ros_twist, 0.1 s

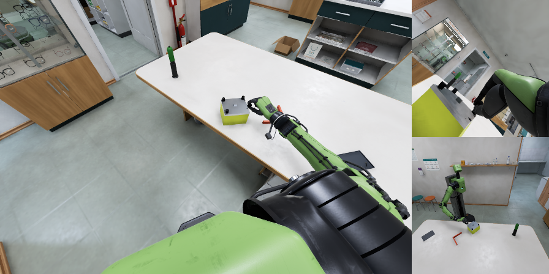R 547 -445 898, 80 6 -60, 57 21 79, 6, tips 15 32 124, 16 59 126, 7 45 63, -10 43 56. Base. Head -22 56. Camera 116 -27 1435, 52 -21 -83, -38 -93 0

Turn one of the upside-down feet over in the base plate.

twist: {linear: {x: -0.005, y: 0.002, z: -0.008}, angular: {x: -0.65, y: -0.11, z: 0.06}}
gripper: {position: 0.000}
thumb: {thumb_x: 0.000, thumb_y: 0.000, thumb_z: 0.000}
index: {index_x: 0.000, index_y: 0.000, index_z: 0.000}
middle: {middle_x: 0.000, middle_y: 0.000, middle_z: 0.000}
ring: {ring_x: 0.000, ring_y: 0.000, ring_z: 0.000}
cmd_vel: {linear: {x: 0.000, y: 0.000}, angular: {z: 0.00}}
head: {pan: 0.00, tilt: 0.00}
